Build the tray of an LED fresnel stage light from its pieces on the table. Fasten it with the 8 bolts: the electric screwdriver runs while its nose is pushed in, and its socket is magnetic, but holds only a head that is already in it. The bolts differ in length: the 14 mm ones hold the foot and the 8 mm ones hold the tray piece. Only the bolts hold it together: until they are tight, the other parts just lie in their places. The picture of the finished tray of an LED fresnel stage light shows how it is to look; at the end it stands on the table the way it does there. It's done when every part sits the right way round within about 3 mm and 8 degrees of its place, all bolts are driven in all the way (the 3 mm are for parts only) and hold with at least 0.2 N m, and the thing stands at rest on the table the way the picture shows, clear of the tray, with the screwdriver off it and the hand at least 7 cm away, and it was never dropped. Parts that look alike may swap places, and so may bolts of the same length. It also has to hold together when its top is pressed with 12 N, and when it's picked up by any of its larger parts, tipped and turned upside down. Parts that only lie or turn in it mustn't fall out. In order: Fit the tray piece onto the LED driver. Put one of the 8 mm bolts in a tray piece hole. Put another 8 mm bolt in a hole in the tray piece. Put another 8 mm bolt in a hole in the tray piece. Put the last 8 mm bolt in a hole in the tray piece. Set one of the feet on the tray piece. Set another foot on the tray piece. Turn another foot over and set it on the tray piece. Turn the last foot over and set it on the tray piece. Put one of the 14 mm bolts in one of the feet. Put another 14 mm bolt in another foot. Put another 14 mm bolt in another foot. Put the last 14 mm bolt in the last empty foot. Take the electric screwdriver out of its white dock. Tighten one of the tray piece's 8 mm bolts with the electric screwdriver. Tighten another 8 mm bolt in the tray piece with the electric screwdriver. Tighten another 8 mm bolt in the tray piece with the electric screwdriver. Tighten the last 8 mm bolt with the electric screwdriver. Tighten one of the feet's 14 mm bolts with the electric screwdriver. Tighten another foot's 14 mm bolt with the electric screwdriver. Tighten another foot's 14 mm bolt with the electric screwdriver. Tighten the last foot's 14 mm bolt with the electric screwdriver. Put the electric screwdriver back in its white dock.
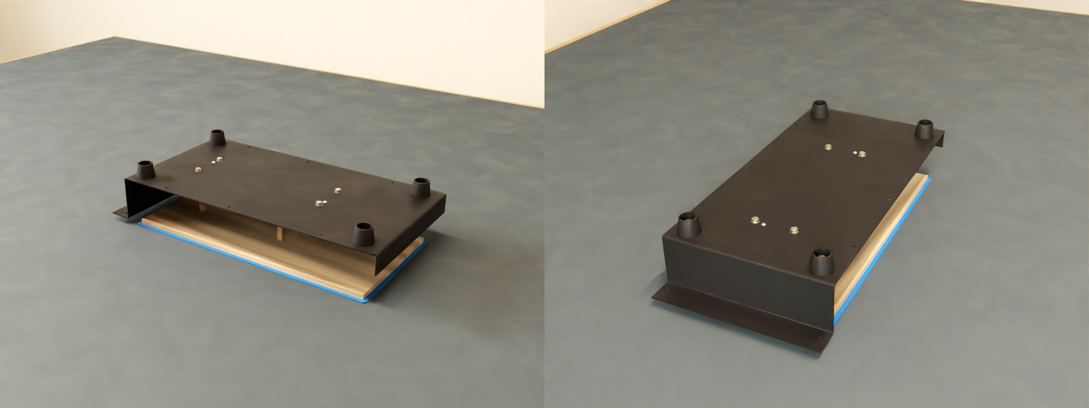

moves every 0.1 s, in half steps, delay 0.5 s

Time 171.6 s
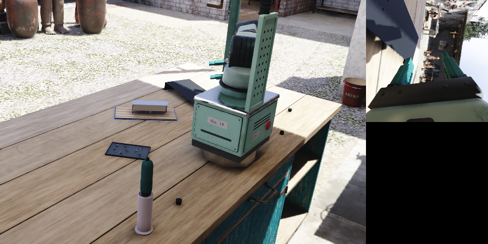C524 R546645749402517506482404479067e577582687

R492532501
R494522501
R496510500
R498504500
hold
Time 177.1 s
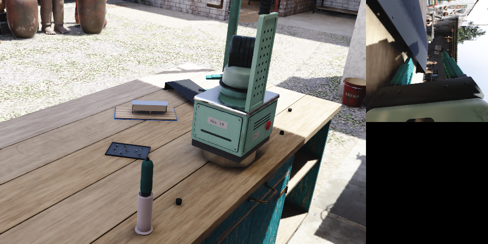C524 R542662747400510500491402482067e580612681

R476502500
R482500500
hold
hold
R502500500500500500460
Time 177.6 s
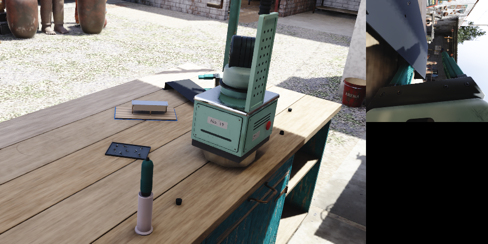C524 R532663747400510500491402482067e574609684

R500500500500500500460
R500500500500500500460
hold
R500498500500500500460
R500498500500500500461
hold
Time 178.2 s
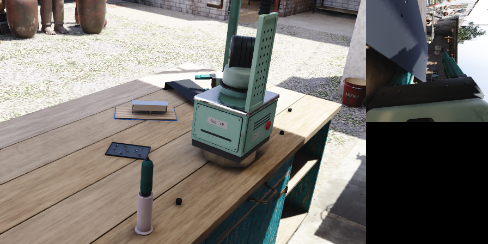C524 R529663747400510500491402482067e572608684

hold
hold
hold
hold
hold
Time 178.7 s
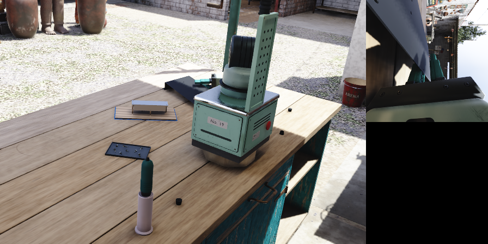C524 R529663747400509500491402483011e572608684

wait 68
R502494500
R502488500
R500480500
R498470500
R498460500
R496456498498500502500
R492450501498502502500
R488442503498506502500
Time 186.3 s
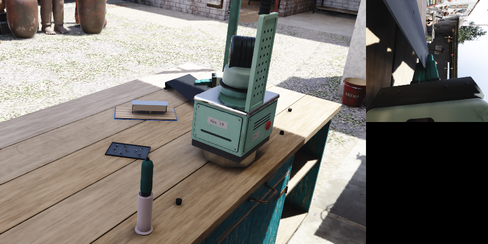C524 R529662747401510500490402482005e572606685

R480434504498512502500
R472428503498516502500
R466426503496520502500
R460424504496522502500
R456424504498524502500
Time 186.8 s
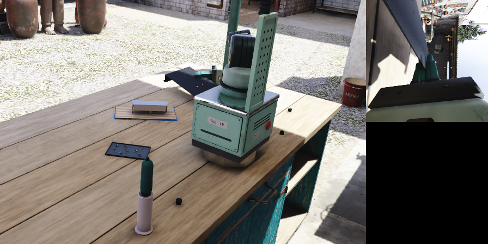C524 R528651748401510502490402482005e569593688

R456428502498522504500
R458430502496524504500
R458428502496526504500
R456428502498528502500
R452428501498530502500
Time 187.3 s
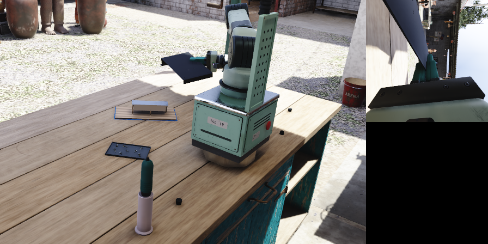C524 R519632749403509521487402486005e562566687

R451432497498530504500
R449434495498530504500
R449438493498532504500
R451444489498534504500
R454452484499534506500
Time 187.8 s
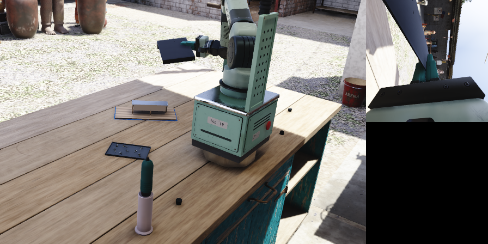C524 R508614749410509544486401490005e553542679

R458460480499534506500e447462447
R457468474498534504500
R459476468500534504500
R460486462501536506500
R464496455501536506500
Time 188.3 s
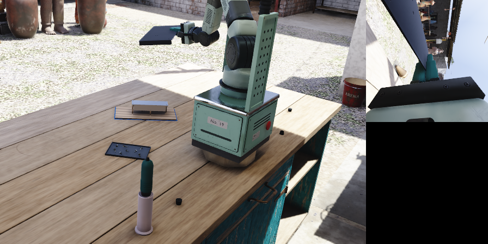C524 R493597747431508572485401497005e543523665

R467508445501536506500
R474520440500534504500
R478532434500532504500
R483542429502534504500
R489550427502532504500
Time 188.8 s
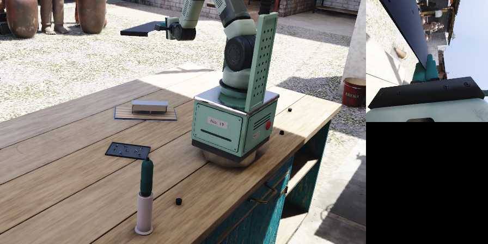C524 R483591739460507591488401503005e528516651

R491554425502530504500
R493558426502526504500
R497560430502524504500
R503560429502522504500
R503558429504520504500
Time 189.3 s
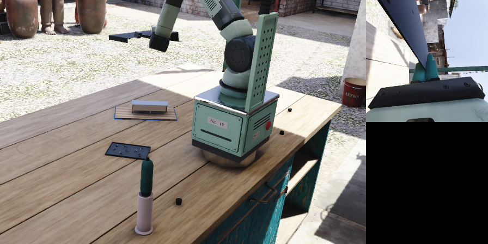C524 R477599721492507599492401507005e511520643

R505560431504518502500
R506560433502518502500
R507560431502516502500
R509560431502516502500
R512562433502516502500
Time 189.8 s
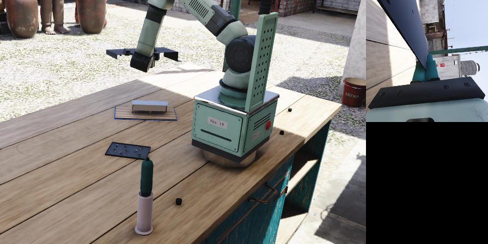C524 R477616700517507598496400508005e496533639

R512560435502514502500e460564462
R510562435502512502500
R508558441502510502500e468564463
R509556451502510502500e472560455
R509552463502506502500
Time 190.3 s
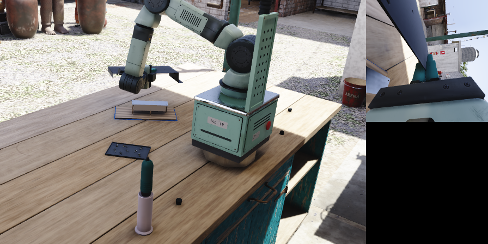C524 R479631683531507595498400508005e484549634

R506548477502504502500
R505542489
R502530496
R500522498
R500514500502500500500
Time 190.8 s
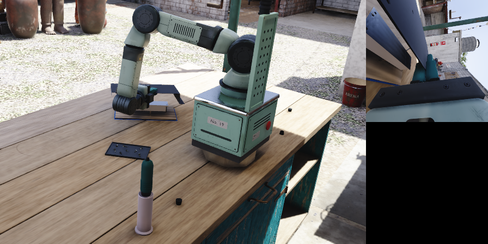C524 R482649666543506590499400507005e475565624

R500508500
R500502500502502500500
hold
hold
hold
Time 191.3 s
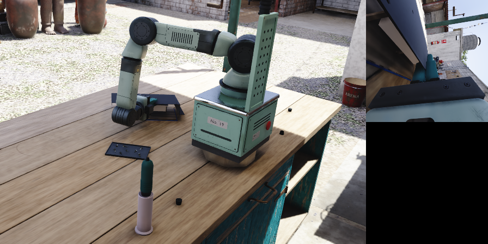C524 R483658663544506589500400507005e473575621

R500498500504500500500
hold
hold
hold
hold
hold
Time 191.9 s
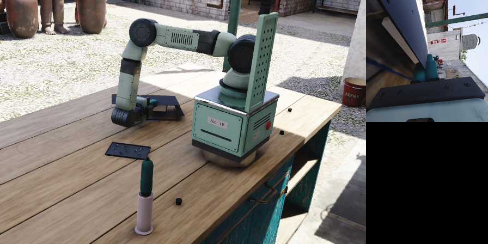C524 R483659663545506589499400507005e473576621

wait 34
R500500500
R500504500502504502500
R502508500502508502500
R502510500
R500510500
R498506502
R498504502
hold
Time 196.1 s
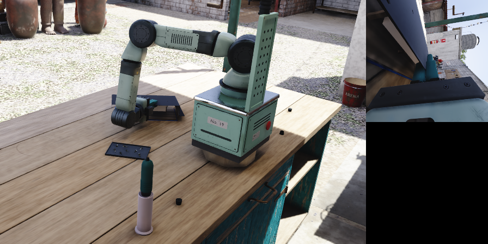C524 R483659663546505589499400506005e473578621

hold
hold
hold
hold
hold
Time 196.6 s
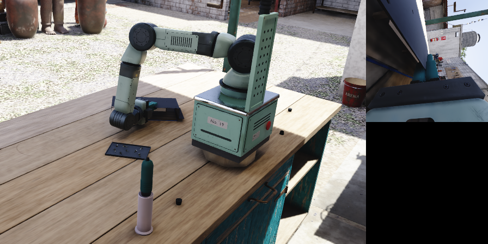C524 R483662663548505587500400506005e473580621

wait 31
R500500500500500500523
hold
hold
hold
hold
hold
hold
hold
hold
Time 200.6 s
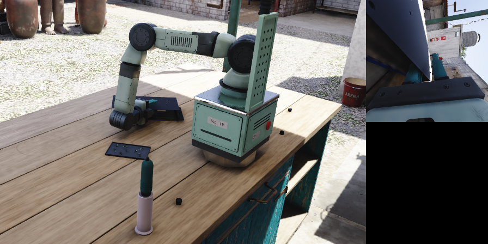C524 R483662663548505587500400506028e473580622

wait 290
R500500498
R497500494
R495500490
R492498483
R490498475
R485498467
R480498462e490502461
R480494464e489496449
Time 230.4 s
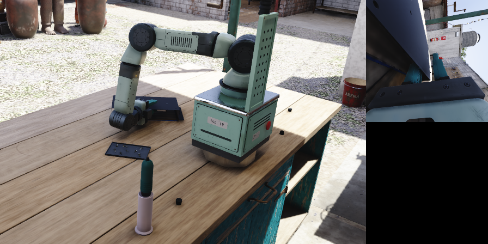C524 R483662663548505587500400506028e473581621

R480488464
R481478466498500502500
R479472466494502503500
R475468468488502505500
R471466467483502510514
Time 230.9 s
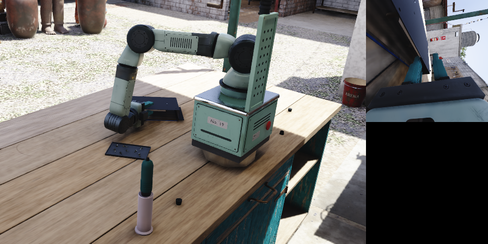C524 R479662654548505587500400506028e471581615

R464472461477504514500
R458478456472504519500
R459482452468504519500
R461484449468504519500
R465492449468506519500
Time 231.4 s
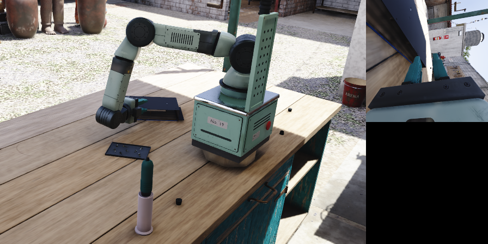C524 R472655645549512586503401512028e471574609

R467496447468506521500
R475500448468504521500
R481504444468504521500
R485506443468504521500
R489508445468504521500
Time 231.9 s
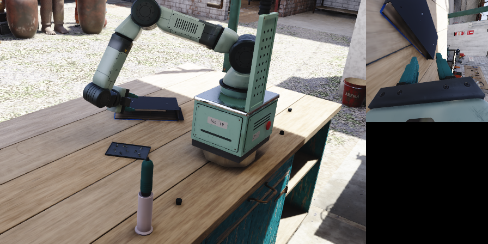C524 R462650632547543577520410538042e474558610

R490512443468506521500
R492514442470506521500e517482529
R496516442468504523500
R500518442468504523500
R504522439470504523500
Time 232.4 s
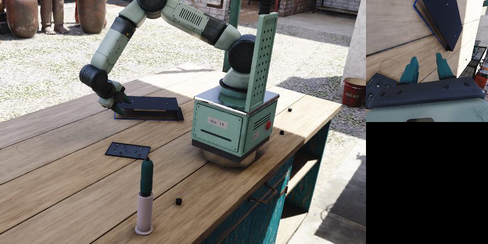C524 R457650619540570560536428559042e478548614

R508528439470504523500
R514532440470504523500
R519538442470506523500
R517542448474504519500
R514542458479502514500
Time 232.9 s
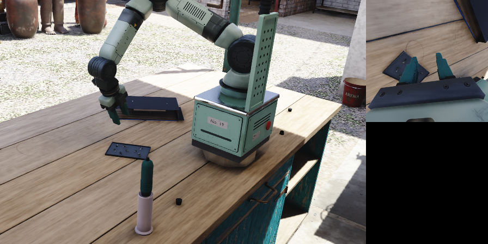C524 R455655601523592532553461576042e482542620

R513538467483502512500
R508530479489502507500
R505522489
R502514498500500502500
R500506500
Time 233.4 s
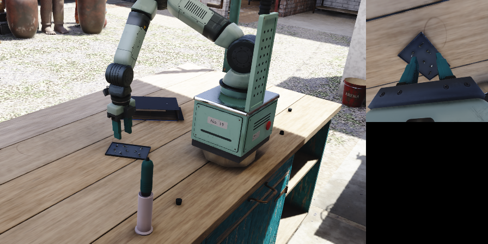C524 R459665586505600507560492580042e484540623

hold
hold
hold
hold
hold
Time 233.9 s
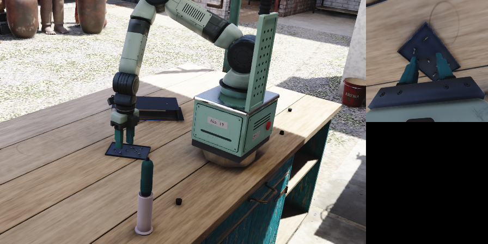C524 R461671582500600500561500579042e481543621

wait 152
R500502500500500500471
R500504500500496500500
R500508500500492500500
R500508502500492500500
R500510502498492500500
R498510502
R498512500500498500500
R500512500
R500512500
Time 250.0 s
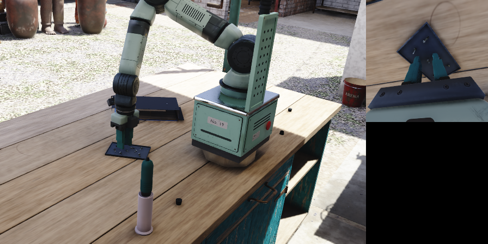C524 R461672582500600500559500581021e481544620

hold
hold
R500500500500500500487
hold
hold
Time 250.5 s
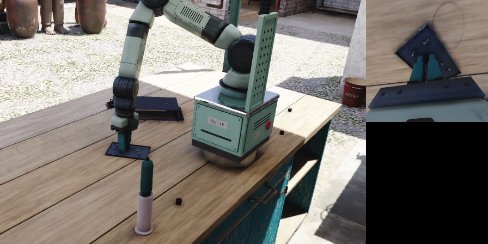C524 R461675583500600500555500583013e480547620

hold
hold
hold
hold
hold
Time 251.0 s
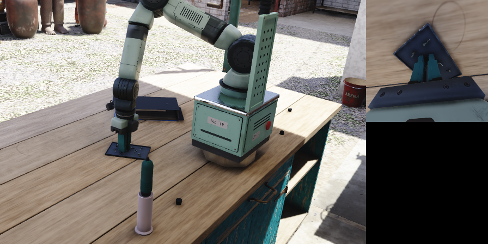C524 R461676583500600500555500583006e479547620

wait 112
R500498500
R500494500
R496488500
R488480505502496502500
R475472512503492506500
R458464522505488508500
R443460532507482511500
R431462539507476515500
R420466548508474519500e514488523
